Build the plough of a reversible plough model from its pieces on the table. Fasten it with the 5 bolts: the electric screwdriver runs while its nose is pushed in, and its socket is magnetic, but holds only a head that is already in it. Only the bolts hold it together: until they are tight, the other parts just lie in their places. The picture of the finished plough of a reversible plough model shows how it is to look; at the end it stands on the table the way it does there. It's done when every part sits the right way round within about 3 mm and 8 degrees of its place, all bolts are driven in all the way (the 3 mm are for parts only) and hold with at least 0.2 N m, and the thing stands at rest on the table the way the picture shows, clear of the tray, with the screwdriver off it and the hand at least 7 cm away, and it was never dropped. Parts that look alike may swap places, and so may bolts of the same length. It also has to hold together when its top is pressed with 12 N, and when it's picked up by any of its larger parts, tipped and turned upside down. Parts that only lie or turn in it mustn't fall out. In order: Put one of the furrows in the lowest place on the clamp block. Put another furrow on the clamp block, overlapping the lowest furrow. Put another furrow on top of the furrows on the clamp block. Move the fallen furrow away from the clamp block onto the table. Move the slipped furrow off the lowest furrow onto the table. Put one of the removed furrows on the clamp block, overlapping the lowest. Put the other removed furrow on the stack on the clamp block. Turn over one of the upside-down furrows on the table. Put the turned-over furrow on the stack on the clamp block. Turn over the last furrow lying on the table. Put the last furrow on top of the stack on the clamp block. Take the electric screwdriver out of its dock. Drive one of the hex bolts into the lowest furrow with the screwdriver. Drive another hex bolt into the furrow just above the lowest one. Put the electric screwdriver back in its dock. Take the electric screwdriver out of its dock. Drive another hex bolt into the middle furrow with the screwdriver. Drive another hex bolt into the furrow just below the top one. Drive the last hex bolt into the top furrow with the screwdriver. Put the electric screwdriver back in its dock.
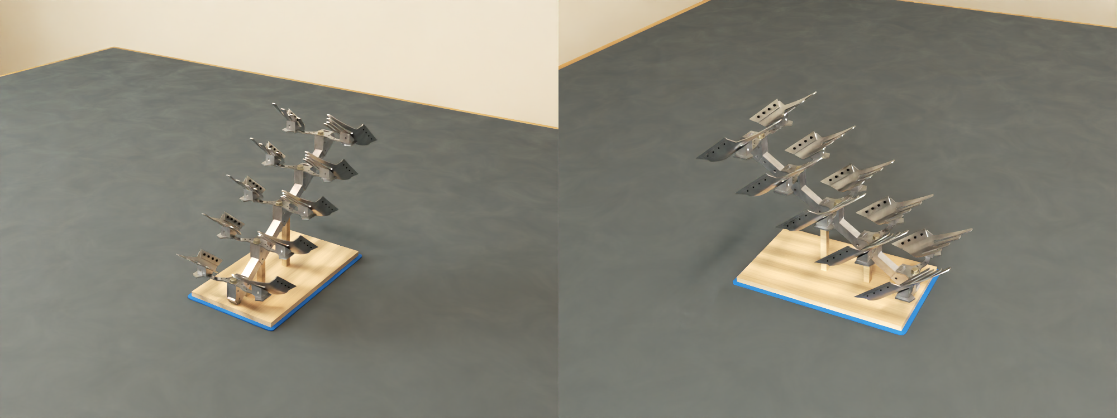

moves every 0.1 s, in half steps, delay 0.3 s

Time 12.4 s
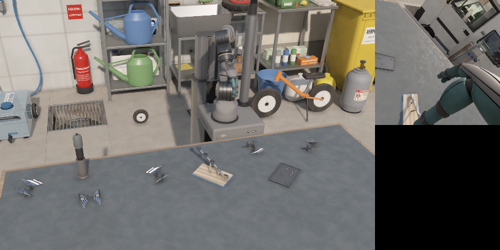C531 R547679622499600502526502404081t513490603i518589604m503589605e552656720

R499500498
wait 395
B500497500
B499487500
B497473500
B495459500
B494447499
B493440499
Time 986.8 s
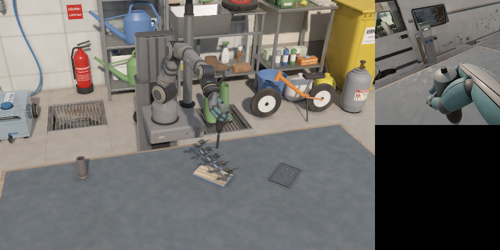C531 R544684571571559462448508415003t513528603i518545605m503542604e491660685

B519549501
B517544500
Ri499495498 B516540500
B514535500
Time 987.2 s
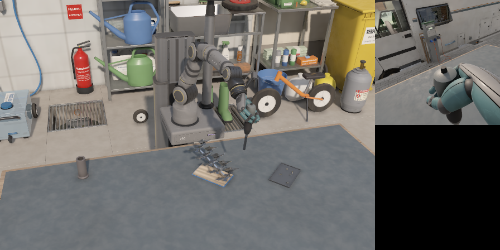C531 R570684568571559462448508415003t513528603i518545605m503542604e517660683

B512530501
B509524501
B507519500
B505513500
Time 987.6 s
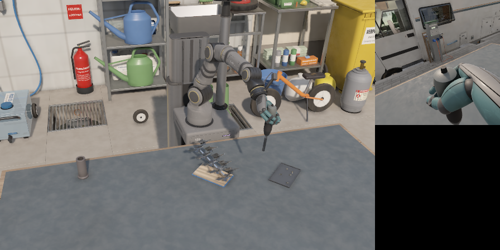C531 R588684567571559462448508415003t513528603i517544604m503542604e535660681

B503507500
Ri500497499
hold
hold
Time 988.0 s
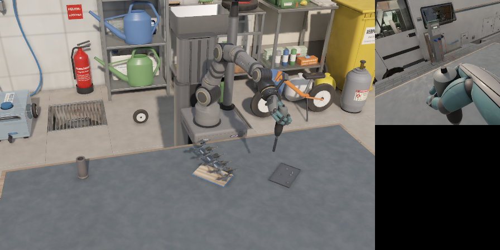C531 R597684566571559462448508415002t513528603i517544604m503542604e544660680

hold
hold
hold
hold
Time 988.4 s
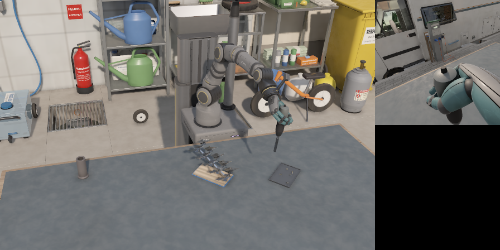C531 R597683566571559462448508415003t513528603i517544604m503542604e545660680

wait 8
R495502495500496500500
R489508491500488500500
R489518489502478499500
R490524493502466499500
R499528502502458499500
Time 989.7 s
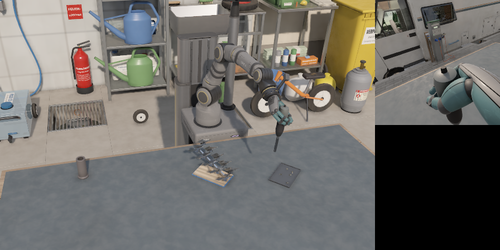C531 R597684566572559463449508414003t513528603i517544604m503542604e545660680

R508528512500454500500
R516528520499452498500
R519530524499450498500t500503500
R522530525499450498500
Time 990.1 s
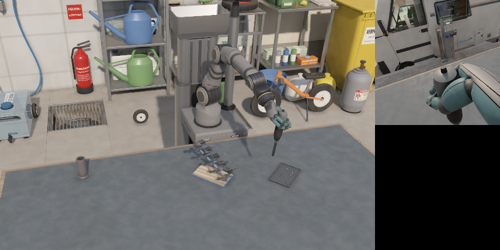C531 R597688566577559477465509407003t513528603i517544604m503542604e542660677

R522528525499450498500
R522528525499450498500
R522530525499448498500
R522532527499448498500
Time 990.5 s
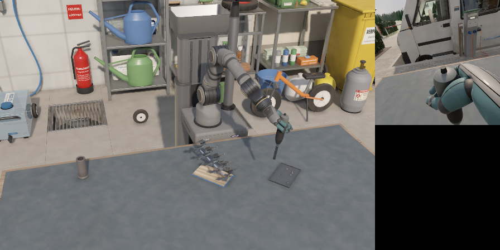C531 R600693570581558498491509401003t512528604i517544604m503542604e538660674

R525532528499448498500
R525532528500450500500
R525532528500450500500
R524532527500450500500
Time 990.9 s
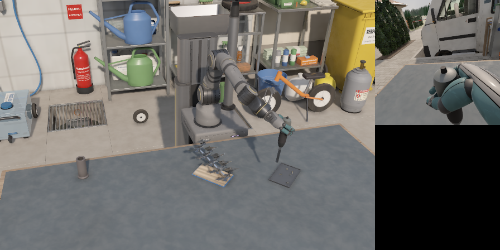C531 R604698575579558520518509402003t512528604i517544604m503542604e537663668

R523532525499450498500
R525530524499450498500
R525530524499450498500
R526530526500450500500
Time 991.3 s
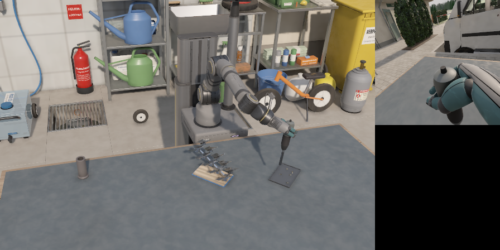C531 R608704581571558540544508411003t512528604i517544604m503542604e537667661

R524532527500452500500
R522538525500456500500
R519546522499462498500
R513558517501472498500
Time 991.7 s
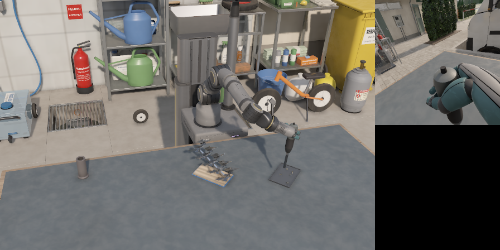C531 R612709585558557558567508426003t512528604i517544604m503542604e539675652

R507568509500482500500
R502564506500492500500
R501552502
R499532502
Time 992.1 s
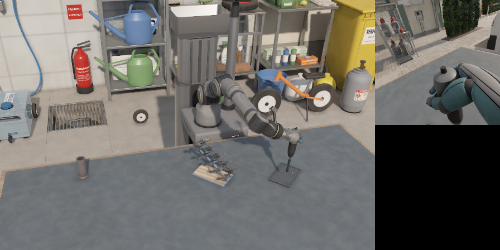C531 R615717589546556569580508441003t512528604i517544604m503542604e542684645

hold
hold
hold
Ri500497499
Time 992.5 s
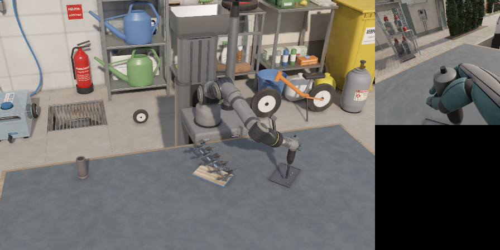C531 R615725590544556570581508443003t512528604i517544604m503542604e542687643

Rt501504499
hold
hold
Rt501503499
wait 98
R500496500
R501492502
R505488509
R510486522
R520484536501500498500
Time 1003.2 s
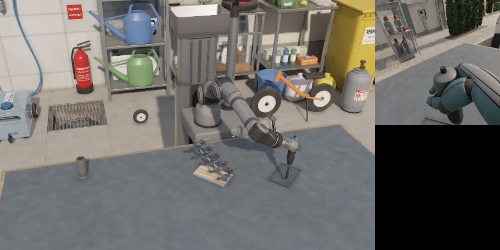C531 R615726590544556570581508442002t513529603i517544604m503542604e542687643

R529486552
R535490565503500497500
R539496572504500499500
R538502568506500498500
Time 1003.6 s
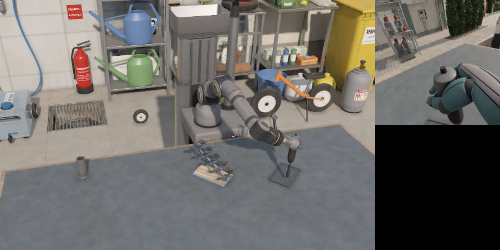C531 R617724592544556570581508442002t513529603i517544604m503542604e542684645

R533508559
R524510543
R514512529
R504508515499500498500
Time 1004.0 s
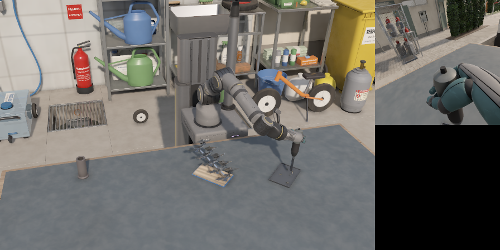C531 R623723603545554571581508442002t513529603i517544604m503542604e542677650

R500506506t500502500
hold
hold
Rt501503499
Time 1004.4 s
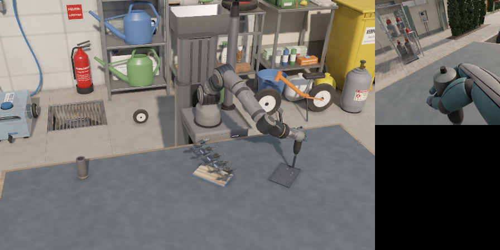C531 R626725609546553572581508442002t513529603i517544604m503542604e542675653

hold
hold
hold
hold
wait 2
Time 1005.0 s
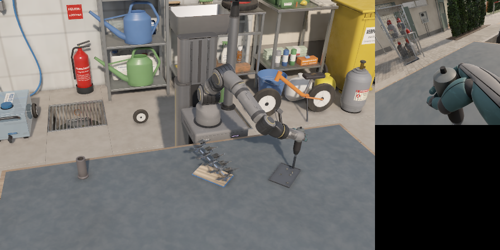C531 R626726609546552572581507442002t512529603i517544604m503542604e542675653

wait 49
Ri500496499
R501500498
R502502493
R507506488i500497499
R508508483
R508506483
R506506486
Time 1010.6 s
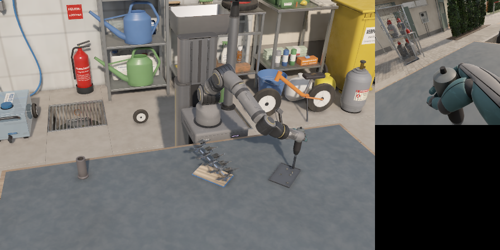C531 R626726609546552572581507442002t512529603i517544604m503542604e542675652

hold
hold
hold
hold
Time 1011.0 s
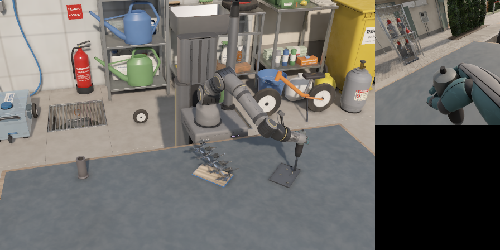C531 R628728606546552572582507443002t512529603i517544604m503542604e544678650

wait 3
Rt501503500
R500502500
R500506500
R498508501
R498508501
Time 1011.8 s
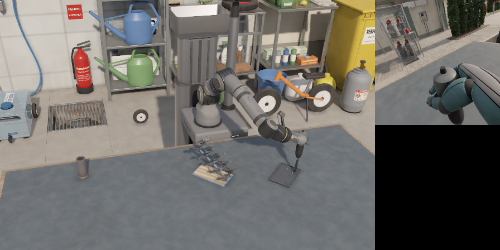C531 R628728606546552572581507442002t512528603i517544604m503542604e544679650

R498508501
R500508500
R500508500
R498496501t501503499
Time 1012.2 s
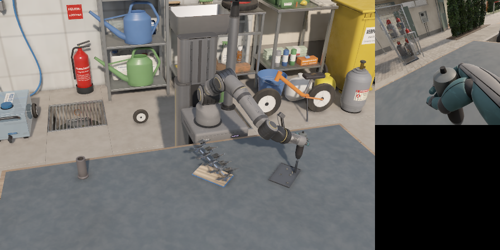C531 R628730606546552572581507442003t512528603i517544604m503542604e544679649

hold
hold
hold
hold
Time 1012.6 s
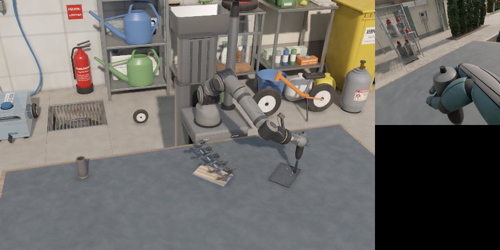C531 R628730606546553572581507442002t513529603i517544604m503542604e544679649

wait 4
R498496499
R494494500
R490494501
R488494501
R488496503
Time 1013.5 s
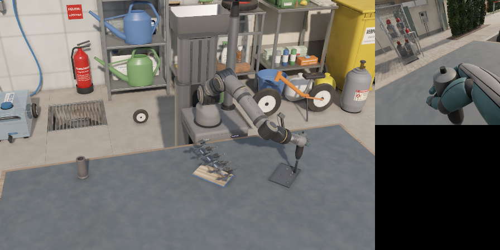C531 R628730606546552572581507442002t513529603i517544604m503542604e544679649

R488498503
R487498506
R487498504
R486496502
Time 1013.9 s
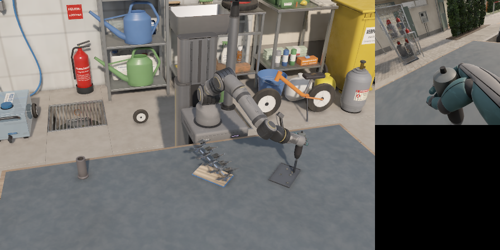C531 R627729606546553572581507442002t513529603i517544604m503542604e543678650

R485498500
R487498499
R489498499
hold
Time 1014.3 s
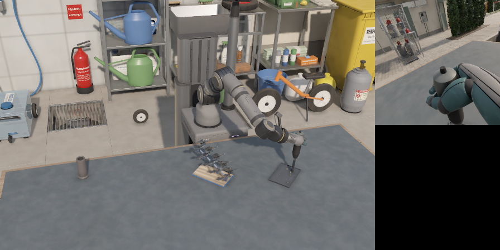C531 R625729607546552572581507442002t513529603i517544604m503542604e542677650

R496494499
R500492500
R501486502
R499480504
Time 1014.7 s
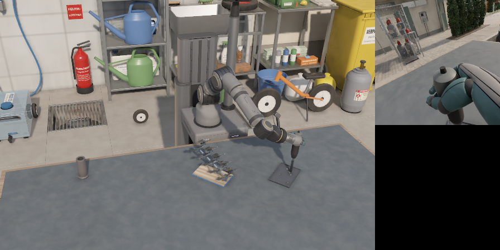C531 R624729607546552572581507442002t513529603i517544604m503542604e541677651

R495476505502500499500
R494476508
R493480506
R495488505502500499500
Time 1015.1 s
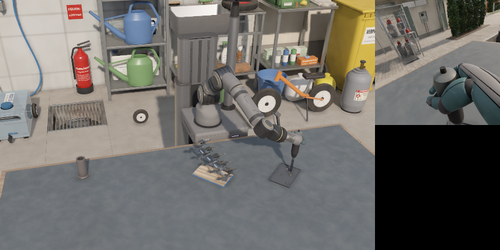C531 R624728607546552572581507442002t513529603i517544604m503542604e541676651

hold
R498496501
hold
hold
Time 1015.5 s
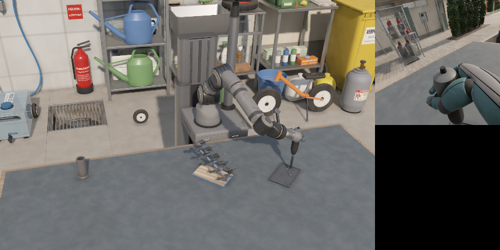C531 R623725608546551572581508442002t513529603i517544604m503542604e541675652

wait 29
Rt500502500
hold
hold
hold
Rt501503499
hold
hold
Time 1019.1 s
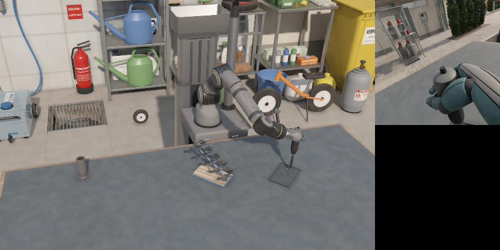C531 R623725608546551573581508443002t513529603i517544604m503542604e541675652

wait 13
R498492499
R498486499
R498470499
R498454501
R496442507
R494436516
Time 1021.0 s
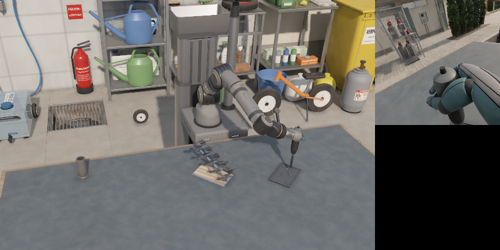C531 R623724608546551573581508443002t513529603i517544604m503542604e541675652

R492448525
R492468531
R492500531
R492528529i500496499
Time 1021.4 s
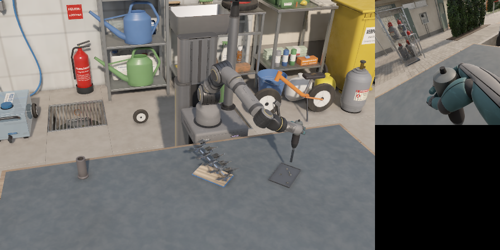C531 R623716609546551572581508442002t513529603i517544604m503542604e540672655

R491546521
R493554512
R497550505i499497499
R498540501
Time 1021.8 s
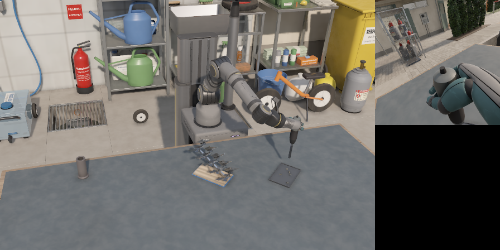C531 R622716614546551573581508442002t513529603i518544604m503542604e539669659

R499526498
hold
hold
hold
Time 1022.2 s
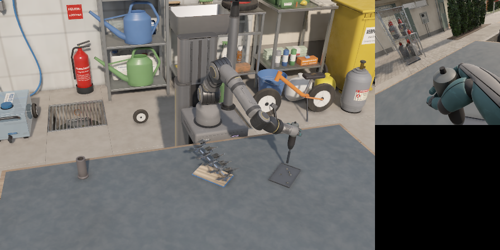C531 R621724615546551573581508443002t513528603i517544604m503542604e539670658

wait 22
Rt500502500
hold
hold
hold
Rt501503499
hold
hold
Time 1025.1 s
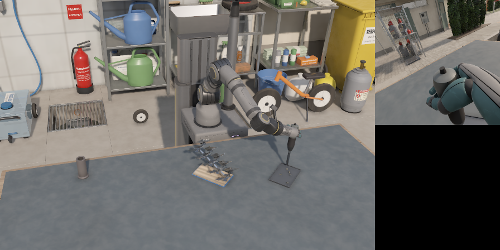C531 R621725615546551573581508443003t512528603i517544604m503542604e539670657

hold
Ri500496498
hold
hold
hold
Ri500498500
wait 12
Ri500496498
hold
hold
hold
Ri500498500
hold
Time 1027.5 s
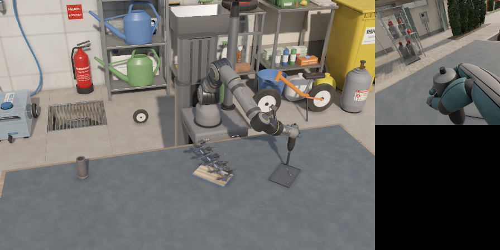C531 R621725615546551573581508443002t512528603i517544604m503542604e539670657

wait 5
Rt501502500
hold
hold
hold
Rt501503500
hold
hold
hold
